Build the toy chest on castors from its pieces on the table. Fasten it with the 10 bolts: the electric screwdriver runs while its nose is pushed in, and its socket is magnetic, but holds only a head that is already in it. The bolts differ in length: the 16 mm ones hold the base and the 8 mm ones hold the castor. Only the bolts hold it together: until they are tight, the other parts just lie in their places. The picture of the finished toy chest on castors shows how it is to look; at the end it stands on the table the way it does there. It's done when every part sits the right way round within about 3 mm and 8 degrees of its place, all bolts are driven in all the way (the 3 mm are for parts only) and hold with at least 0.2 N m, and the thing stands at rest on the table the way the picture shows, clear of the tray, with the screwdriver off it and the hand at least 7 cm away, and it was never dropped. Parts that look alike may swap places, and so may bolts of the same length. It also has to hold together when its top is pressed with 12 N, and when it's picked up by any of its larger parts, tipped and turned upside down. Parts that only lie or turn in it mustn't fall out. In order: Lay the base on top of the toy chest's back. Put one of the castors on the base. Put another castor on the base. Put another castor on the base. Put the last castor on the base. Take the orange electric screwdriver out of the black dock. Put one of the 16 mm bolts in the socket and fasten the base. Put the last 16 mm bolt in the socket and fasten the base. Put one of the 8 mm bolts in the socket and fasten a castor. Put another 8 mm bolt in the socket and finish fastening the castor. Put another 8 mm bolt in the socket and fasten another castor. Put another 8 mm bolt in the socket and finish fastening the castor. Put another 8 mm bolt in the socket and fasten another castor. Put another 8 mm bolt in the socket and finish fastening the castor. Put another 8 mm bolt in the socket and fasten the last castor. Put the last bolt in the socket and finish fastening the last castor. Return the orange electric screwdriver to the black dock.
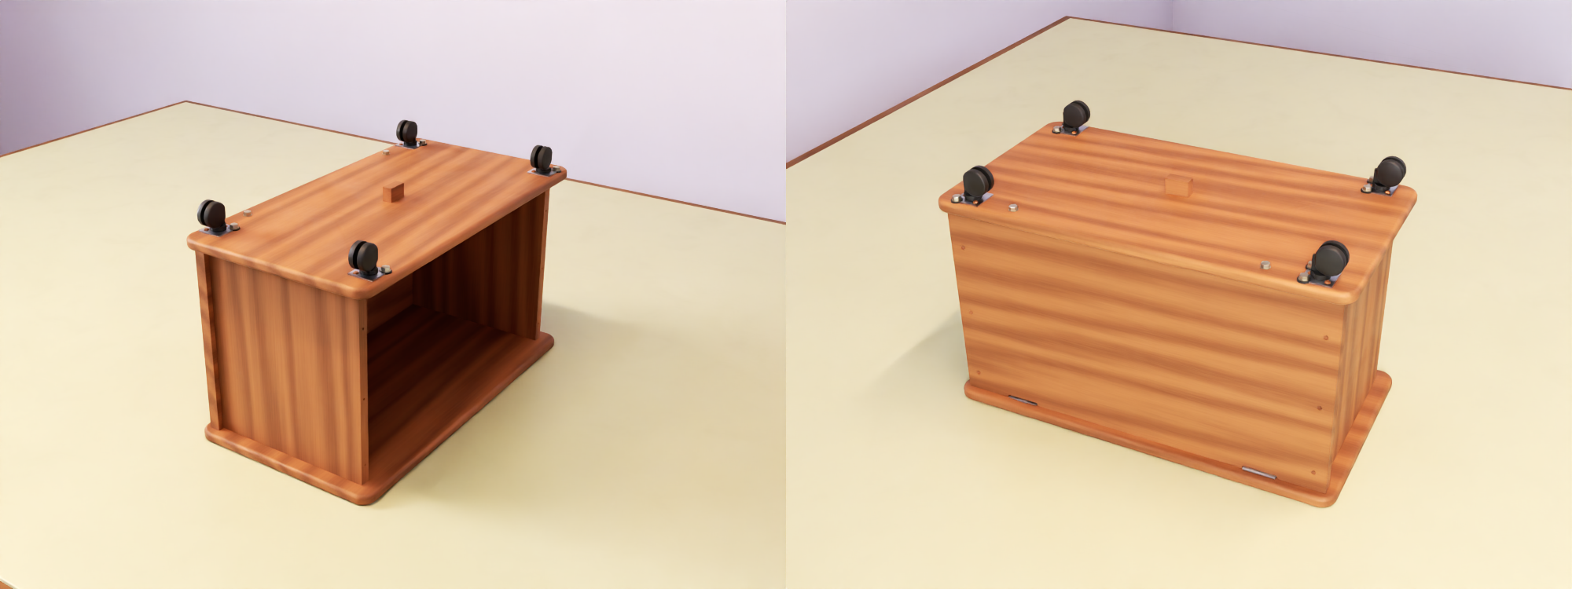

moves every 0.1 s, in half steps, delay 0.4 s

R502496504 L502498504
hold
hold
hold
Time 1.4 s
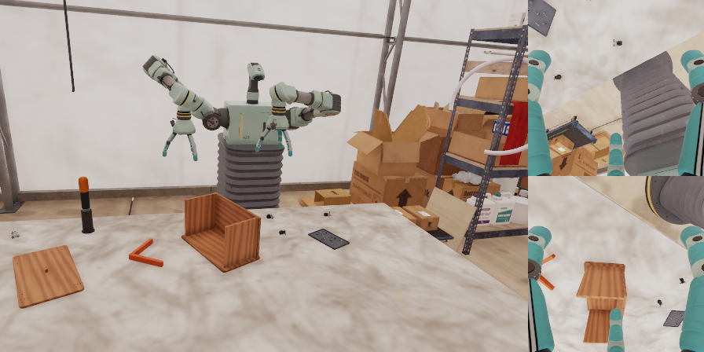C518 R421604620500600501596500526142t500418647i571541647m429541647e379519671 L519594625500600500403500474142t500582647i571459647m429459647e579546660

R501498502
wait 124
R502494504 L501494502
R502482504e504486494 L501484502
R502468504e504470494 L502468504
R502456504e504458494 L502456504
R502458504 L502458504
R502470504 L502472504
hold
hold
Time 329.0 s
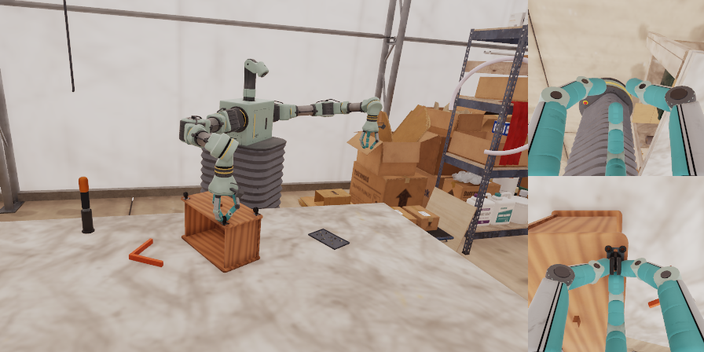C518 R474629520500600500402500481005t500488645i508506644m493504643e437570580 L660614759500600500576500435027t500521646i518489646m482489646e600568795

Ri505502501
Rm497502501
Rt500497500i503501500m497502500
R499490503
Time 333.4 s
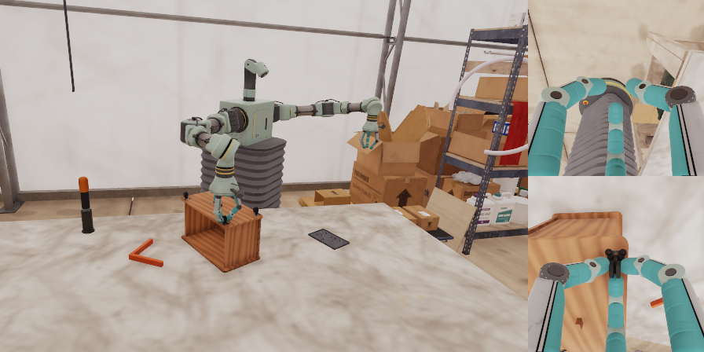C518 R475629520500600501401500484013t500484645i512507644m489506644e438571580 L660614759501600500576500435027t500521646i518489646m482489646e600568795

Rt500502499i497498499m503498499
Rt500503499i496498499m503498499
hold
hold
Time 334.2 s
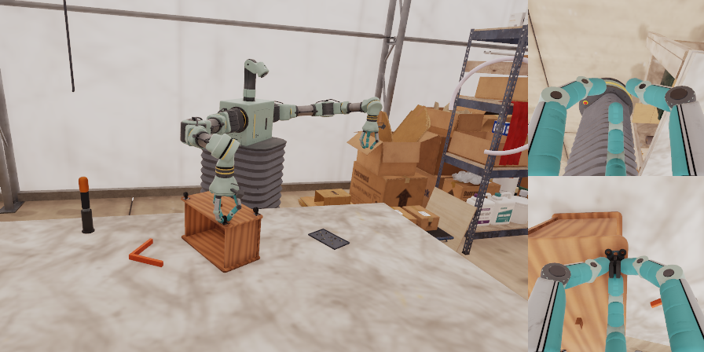C518 R475629520500600501401500484011t500484645i511507645m489506644e438571580 L660614759501600500576500435027t500521646i518489646m482489646e600568795

hold
hold
hold
hold
Rm504498498
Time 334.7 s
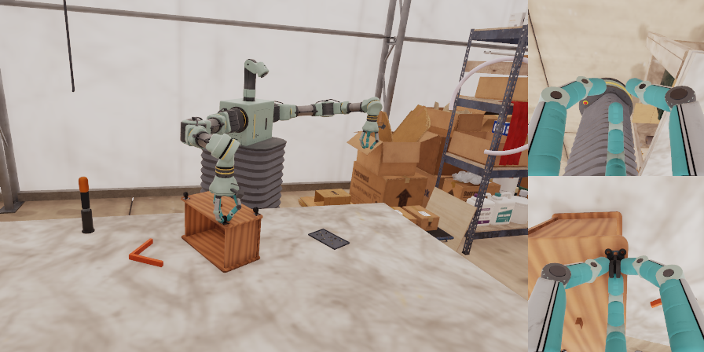C518 R475629520500600501401500484011t500484645i511506645m490506645e438571580 L660614759501600500576500435027t500521646i518489646m482489646e600568795

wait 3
R499496503t500503499i496498498
R499492503t500503499
R499486503
R499480503i496497498
R497474503t500503499
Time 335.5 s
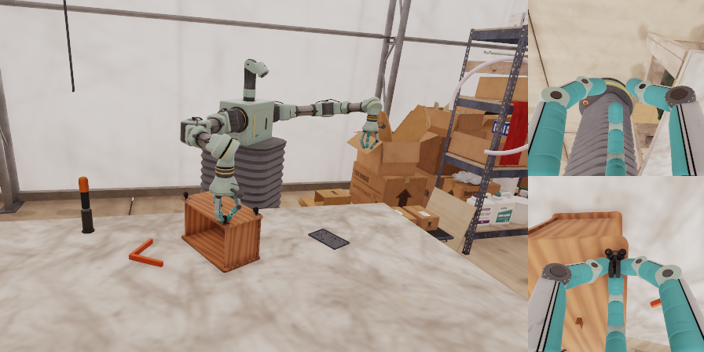C518 R475629520500600501401500484008t500485645i510506644m491505644e438571580 L660614759501600500576500435027t500521646i518489646m482489646e600568795

R497470503500498500500
R495468504
R494468502500496500500
R497474503m503498499
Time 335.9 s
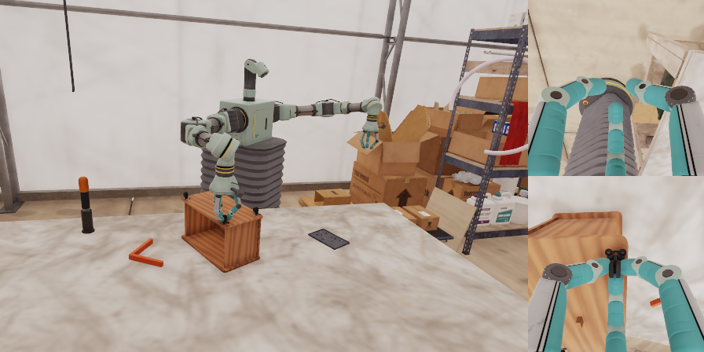C518 R475628520500600500401500484008t500486645i510506644m491505644e438570580 L660614759501600500576500435027t500521646i518489646m482489646e600568795

R497480503
hold
hold
hold
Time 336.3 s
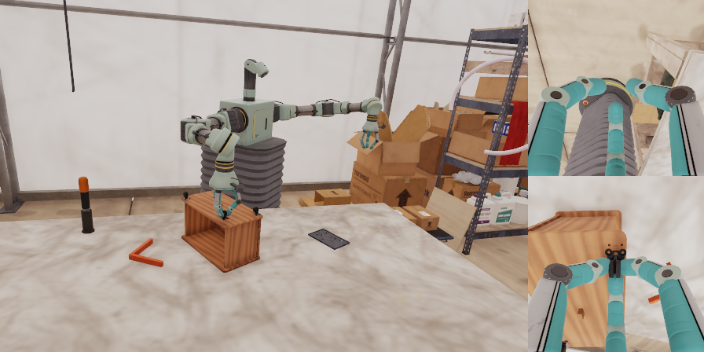C518 R475624520500600501401500483008t500486645i510506644m491505644e438569580 L660614759501600500576500435027t500521646i518489646m482489646e600568795

hold
hold
Rm504499498
hold
